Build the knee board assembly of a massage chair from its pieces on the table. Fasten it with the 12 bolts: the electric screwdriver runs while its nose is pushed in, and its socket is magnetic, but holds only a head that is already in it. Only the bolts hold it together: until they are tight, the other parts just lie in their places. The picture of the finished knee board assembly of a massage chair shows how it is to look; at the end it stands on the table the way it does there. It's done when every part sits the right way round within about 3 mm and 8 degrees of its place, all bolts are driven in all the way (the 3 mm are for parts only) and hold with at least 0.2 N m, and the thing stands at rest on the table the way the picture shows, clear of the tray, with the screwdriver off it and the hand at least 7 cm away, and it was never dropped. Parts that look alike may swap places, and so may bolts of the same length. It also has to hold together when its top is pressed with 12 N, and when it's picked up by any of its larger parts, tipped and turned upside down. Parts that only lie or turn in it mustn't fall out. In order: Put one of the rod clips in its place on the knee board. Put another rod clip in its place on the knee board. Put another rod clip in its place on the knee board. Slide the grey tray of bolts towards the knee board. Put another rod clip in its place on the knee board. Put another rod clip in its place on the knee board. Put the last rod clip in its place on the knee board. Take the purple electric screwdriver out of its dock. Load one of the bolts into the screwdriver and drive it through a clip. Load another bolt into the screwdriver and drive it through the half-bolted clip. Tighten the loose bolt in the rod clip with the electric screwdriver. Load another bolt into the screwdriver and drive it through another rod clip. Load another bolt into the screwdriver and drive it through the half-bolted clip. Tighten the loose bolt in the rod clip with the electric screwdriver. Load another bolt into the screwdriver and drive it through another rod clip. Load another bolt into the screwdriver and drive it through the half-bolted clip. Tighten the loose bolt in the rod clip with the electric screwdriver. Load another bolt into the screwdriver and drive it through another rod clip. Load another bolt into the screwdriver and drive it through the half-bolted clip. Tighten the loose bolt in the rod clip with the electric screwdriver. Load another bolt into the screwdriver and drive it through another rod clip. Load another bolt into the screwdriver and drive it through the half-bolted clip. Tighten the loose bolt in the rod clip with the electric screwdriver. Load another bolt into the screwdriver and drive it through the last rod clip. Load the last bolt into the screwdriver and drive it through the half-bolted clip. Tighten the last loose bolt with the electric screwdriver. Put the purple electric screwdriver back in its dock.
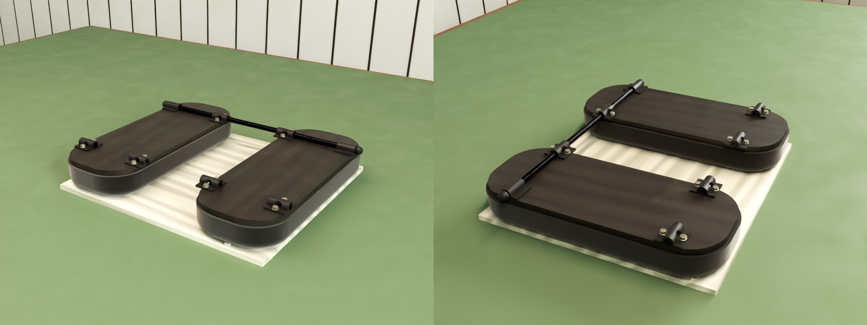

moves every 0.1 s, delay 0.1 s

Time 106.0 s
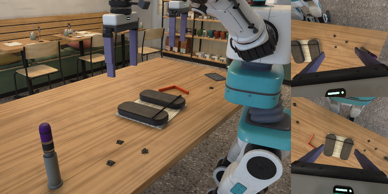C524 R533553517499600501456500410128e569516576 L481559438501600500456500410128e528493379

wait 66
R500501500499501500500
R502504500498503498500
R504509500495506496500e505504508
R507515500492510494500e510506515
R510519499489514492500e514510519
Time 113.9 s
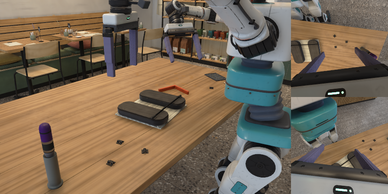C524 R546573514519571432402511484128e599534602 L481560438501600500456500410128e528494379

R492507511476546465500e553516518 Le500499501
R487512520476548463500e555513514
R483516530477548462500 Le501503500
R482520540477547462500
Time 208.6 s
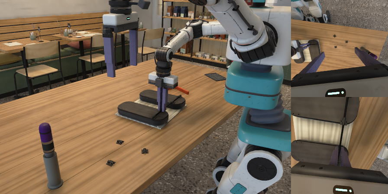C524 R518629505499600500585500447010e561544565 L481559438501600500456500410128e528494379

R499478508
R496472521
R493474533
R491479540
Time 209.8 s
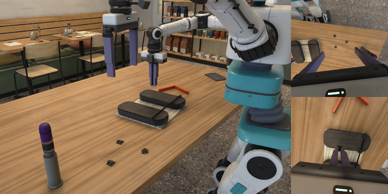C524 R508615554499600499585500447010e576536586 L481559438501600500456500410128e528493379

R493515533
R493514525
R496515515e500504499
R498513506
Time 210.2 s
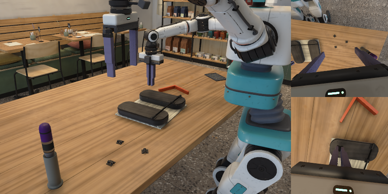C524 R506621566500600499585500447010e577540587 L481559438501600500456500410128e528494379

R499508501
hold
hold
hold
hold
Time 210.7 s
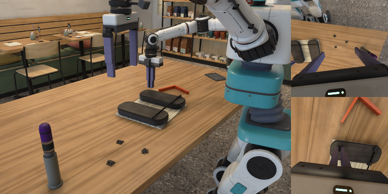C524 R506623566499600500585500447010e576541587 L481559438501600500456500410128e528494379

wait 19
R501502501
R502505503
R503509506
R504511507499500501500
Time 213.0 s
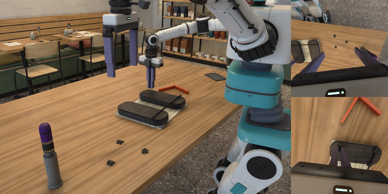C524 R506625567499600500585500447010e577542587 L481559438501600500456500410128e528494379

R504512506
R502509503
R500506500
hold
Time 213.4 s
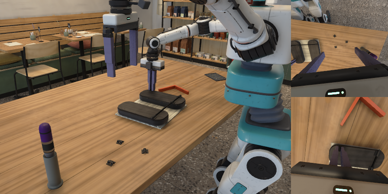C524 R507629569498600499585501447010e579544588 L481559438501600500456500410128e528494379

hold
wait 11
R500500500500500500515
R500500500500500500510
hold
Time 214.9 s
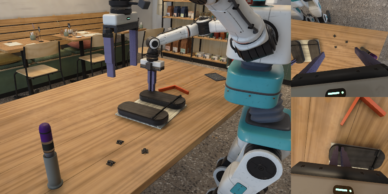C524 R507629569498600499585501447014e579544588 L481559438501600500456500410128e528494379

hold
hold
hold
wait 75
R501494501
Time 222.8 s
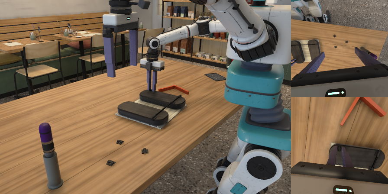C524 R507629569498600499585501447020e578544588 L481559438501600500456500410128e528494379

R503485501
R514479504
R529478509500502499500
R540480514500505500500e536485527
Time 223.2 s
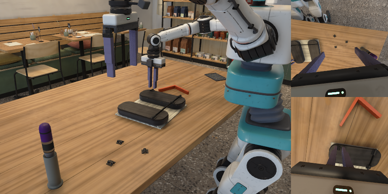C524 R512623570498600499585501447020e585540594 L481559438501600500456500410128e528494379

R546484517500506500500
R548487518499507499500
R548489518499509499500
R548492519500509499500
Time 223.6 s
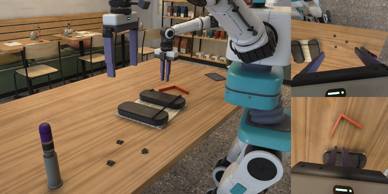C524 R531616577498600499579501439020e605536605 L481559438501600500456500410128e528494379

R548494518500509499500
R549495517499509499500e549495509
R551496517500509499500
R551498518500509499500
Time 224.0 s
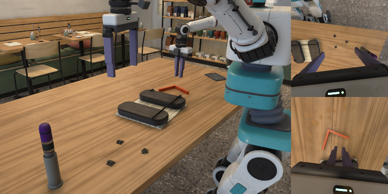C524 R549614584498600499571501430020e621534609 L481559438501600500456500410128e528494379

R551499519500509498500
R551499519500508499500
R551500518500508499500
R550500518500509499500
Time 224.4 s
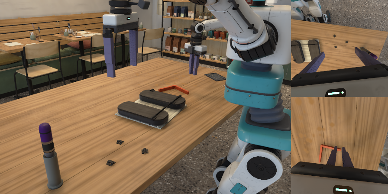C524 R572613592498600500561501421020e646534608 L481559438501600500456500410128e528494379

R549500518500509499500
R548501518500509499500e548505477
R548502518500509499500
R549502518500508499500
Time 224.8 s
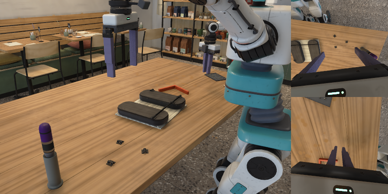C524 R596613602498600500548501412020e673536596 L481559438501600500456500410128e528495379

R550503518500508499500e540503468
R550504518500509500500
R549506517500509499500
R549508517500509499500e524500471
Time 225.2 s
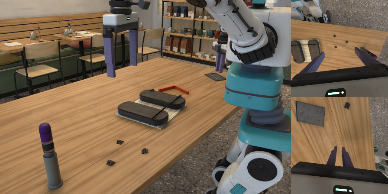C524 R617614610498600500536501407020e689536582 L481559438501600500456500410128e528495379

R548509518500509499500 Le499497499
R548510518500509500500e517501474
R549513518500508500500
R546518517500507499500
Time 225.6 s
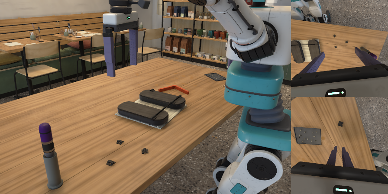C524 R638619617498600499524500403020e697537571 L481559438501600500456500410128e528494379

R541520515501506499500e506503488
R531522512501504499500
R522524509501502500500
R512521506501501500500
